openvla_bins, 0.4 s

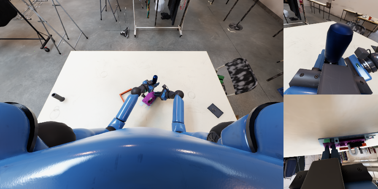R 131 -4 884, -67 -3 74, -48 79 -39, 10. L 121 -103 802, 72 -39 58, 65 68 -34, 35. Base. Head 0 63. Camera 822, 0 -45 -89

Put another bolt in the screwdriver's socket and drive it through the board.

128 128 128 128 128 128 27 128 130 132 128 128 128 2 128 128 128 128 128
